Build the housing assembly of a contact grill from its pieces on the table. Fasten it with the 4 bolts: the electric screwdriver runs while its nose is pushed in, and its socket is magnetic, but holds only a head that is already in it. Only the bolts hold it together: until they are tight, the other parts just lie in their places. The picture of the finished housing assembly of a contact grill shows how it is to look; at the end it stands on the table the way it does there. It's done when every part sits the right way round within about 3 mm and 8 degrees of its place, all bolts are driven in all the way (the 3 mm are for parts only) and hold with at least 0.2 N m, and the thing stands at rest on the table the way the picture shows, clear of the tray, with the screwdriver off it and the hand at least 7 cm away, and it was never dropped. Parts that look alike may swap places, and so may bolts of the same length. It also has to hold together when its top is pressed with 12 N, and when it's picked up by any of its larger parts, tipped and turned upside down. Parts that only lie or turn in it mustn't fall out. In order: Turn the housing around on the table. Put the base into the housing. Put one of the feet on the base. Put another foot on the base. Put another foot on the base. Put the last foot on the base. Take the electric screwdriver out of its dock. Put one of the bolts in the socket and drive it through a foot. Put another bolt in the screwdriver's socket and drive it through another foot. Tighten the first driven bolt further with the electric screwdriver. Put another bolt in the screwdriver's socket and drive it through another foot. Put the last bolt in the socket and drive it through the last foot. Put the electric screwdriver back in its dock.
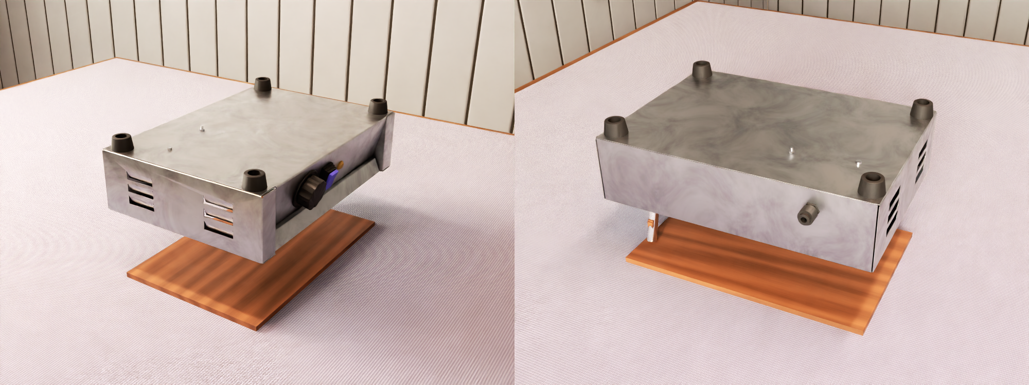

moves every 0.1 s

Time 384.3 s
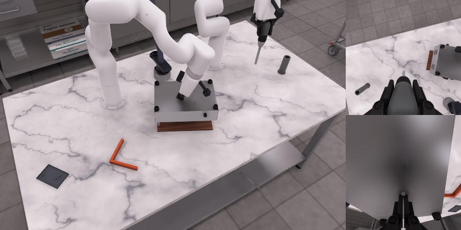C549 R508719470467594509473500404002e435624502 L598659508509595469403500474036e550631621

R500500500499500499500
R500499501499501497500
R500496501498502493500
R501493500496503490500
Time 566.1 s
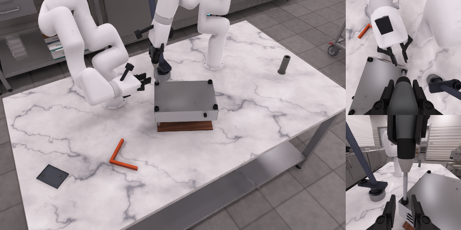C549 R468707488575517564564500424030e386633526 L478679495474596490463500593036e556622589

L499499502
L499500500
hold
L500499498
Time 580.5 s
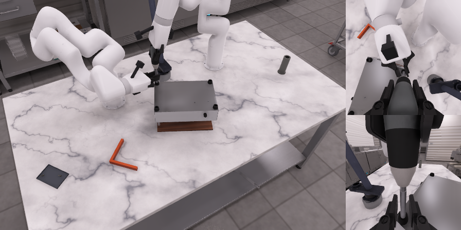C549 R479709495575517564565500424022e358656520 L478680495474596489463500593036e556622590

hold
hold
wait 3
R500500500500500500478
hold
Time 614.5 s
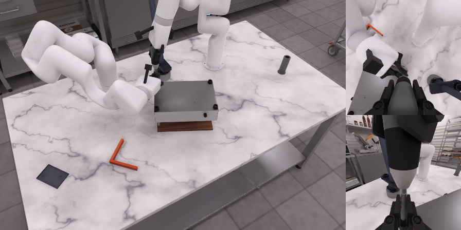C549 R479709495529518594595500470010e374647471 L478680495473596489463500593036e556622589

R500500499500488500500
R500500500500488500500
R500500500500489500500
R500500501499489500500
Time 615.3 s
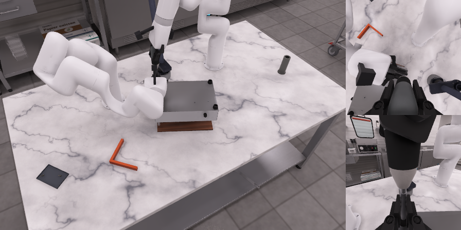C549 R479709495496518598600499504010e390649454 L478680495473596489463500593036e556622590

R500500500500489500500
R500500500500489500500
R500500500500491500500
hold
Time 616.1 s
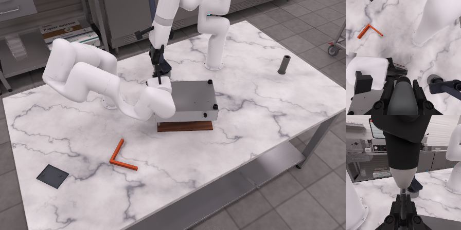C549 R480709495480518596598499520010e398652448 L478680495473596490463500593036e556622590

hold
hold
R500500500500500501514
R500500500500500501509
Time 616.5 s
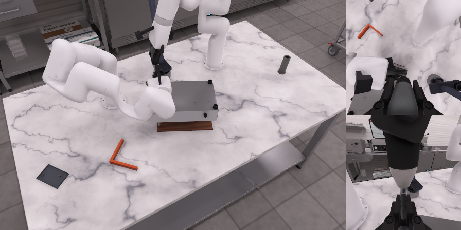C549 R480709495480518596598499520010e398651448 L478680495473596490463500593036e556622590

hold
hold
hold
R500500500
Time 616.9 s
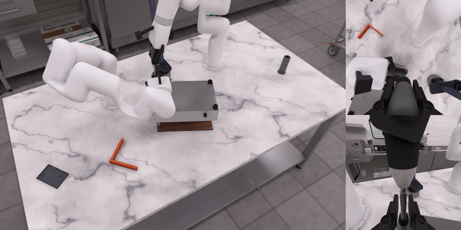C549 R480709495480518596598500520019e398651448 L478680495473596489463500593036e556622590

R500500500500502500500
R500500500500508500500e487492512
R500500500500514501500
R499500500500516501500
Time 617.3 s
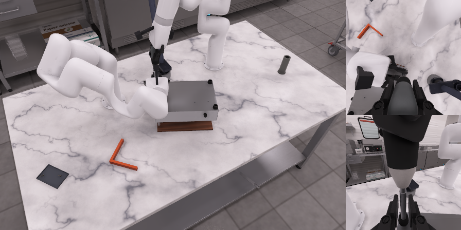C549 R479709495494518598600501506019e393649453 L478680495473596490463500593036e556622590

R499500500500516500500
R499500500500516500500
R499500501500516500500
R500500501500516500500
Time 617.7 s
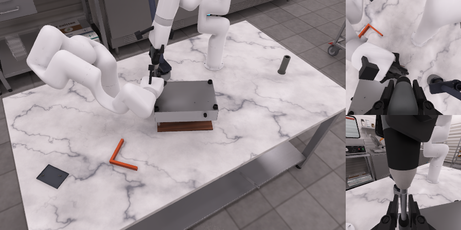C549 R479709496514518597599501486019e382646463 L478680495473596490463500593036e556622590

R500500500500516500500
R499500500500516500500
R499500500500516500500
R500500500500516500500
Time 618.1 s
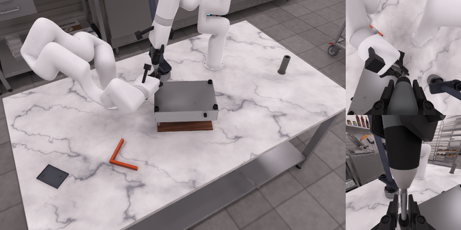C549 R479709496539518590592501460019e371646477 L478680495473596490463500593036e556622590

R500500500500516500500
R500500500500516500500
R500500500500513500500
R500500500500507500500
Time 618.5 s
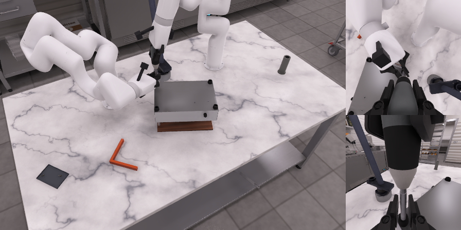C549 R479709496557518580581501442019e362649493 L478680495473596490463500593036e556622590

hold
hold
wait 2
R500500500500500500481
hold
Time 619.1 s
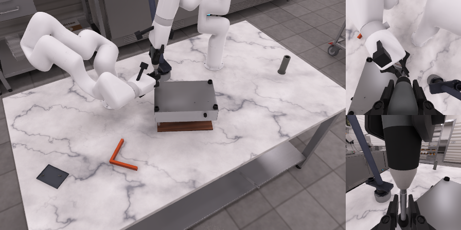C549 R479709496557518580581501442018e362649495 L478680495473596489463500593036e556622590

hold
hold
hold
hold
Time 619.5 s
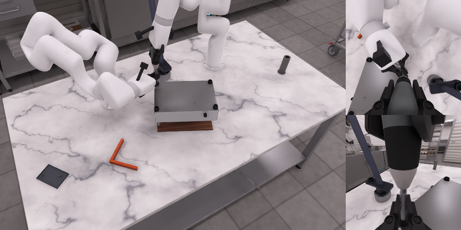C549 R479709496557518580581501442010e362649495 L478680495473596490463500593036e556622590

hold
hold
hold
hold
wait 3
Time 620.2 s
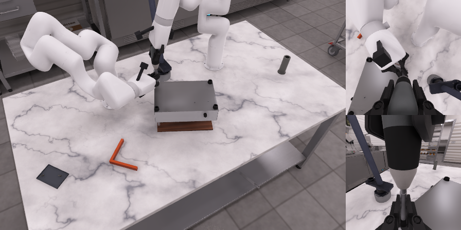C549 R479709496557518580581500442010e362649495 L478680495473596490463500593036e556622590

R500500500500497500500
R500500500500492500500
R500500500500488500500
R500500500500486500500
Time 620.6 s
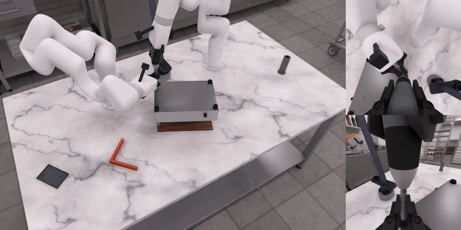C549 R479709496547518587588500452010e365648487 L478680495473596489463500593036e556622590

R500500499500486500500
R500500500500486500500
R500500500500486501500
R501499500500487501500
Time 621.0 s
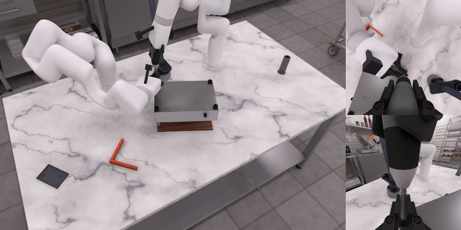C549 R479709495528518594596500472010e375646472 L478680495473596490463500593036e556622590

R501499500500487501500
R500499501500487500500
R500499501500486500500
R500499501500486501500
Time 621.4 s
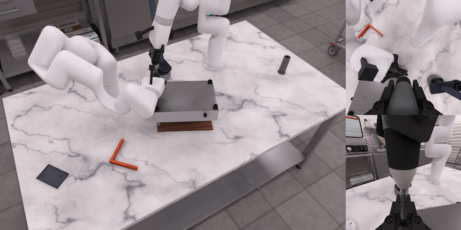C549 R479709495508518598600500492010e384646462 L478680495473596489463500593036e556622590

R500499501500486501500
R500499500500486501500e525502481
R500500500500486501500
R500500500500487501500
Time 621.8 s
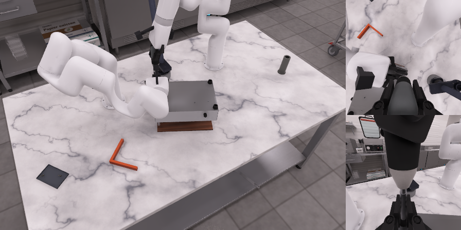C549 R479709495488518598599500513010e394648453 L478680495473596490463500593036e556622590

R500500500500490501500
hold
hold
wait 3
R500500500500500501514
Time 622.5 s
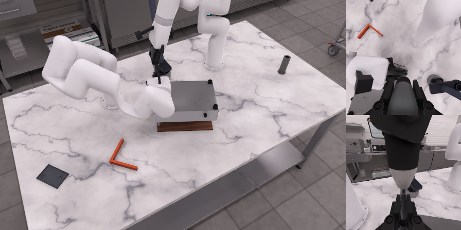C549 R480709495482518597598500519010e398649450 L478680495473596490463500593036e556622590

R500500500500500501509
hold
hold
hold
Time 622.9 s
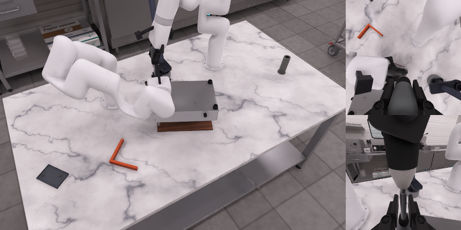C549 R479709495481518597598500519020e398649450 L478680495473596489463500593036e556622590

hold
R500500500500501501500
R500500500500507501500
R500500500501513500500
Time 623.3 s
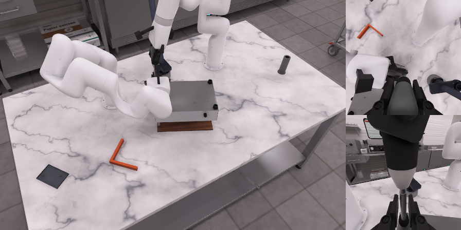C549 R479709495488518598599501512019e397649451 L478680495473596490463500593036e556622590

R500500499501515500500
R499500500500515500500
R499500500500516500500e476490527
R499500500500516500500
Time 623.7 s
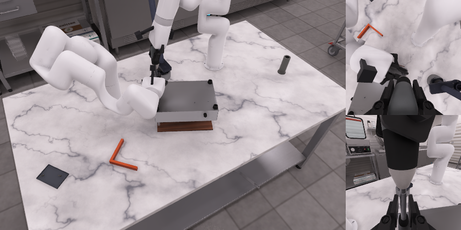C549 R479709495508517598600501492019e386645460 L478680495473596490463500593036e556622590

R499500500500516500500
R499501500500516500500
R500500501500515500500
R500500500500516500500
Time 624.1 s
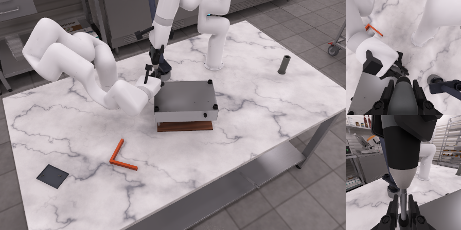C549 R479709496533518593594501467019e376644473 L478680495473596490463500593036e556622590

R499500500500516500500
R499500500500516500500
R500499500500516500500
R500500500500515500500
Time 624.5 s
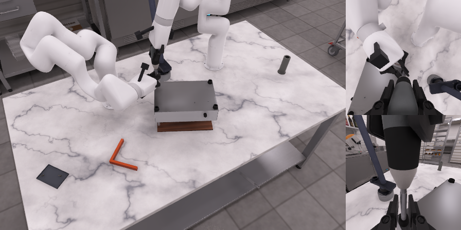C549 R479709496554518583584501445019e366646489 L478680495473596490463500593036e556622590

R500500500500508500500
hold
hold
hold
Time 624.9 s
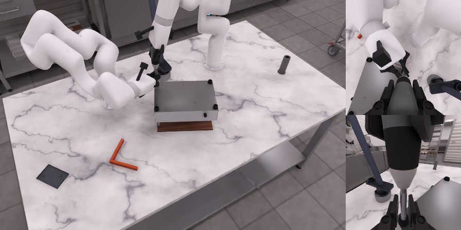C549 R479709496557518580581501442019e363647495 L478680495473596489463500593036e556622590

hold
R500500500500500500481
hold
hold
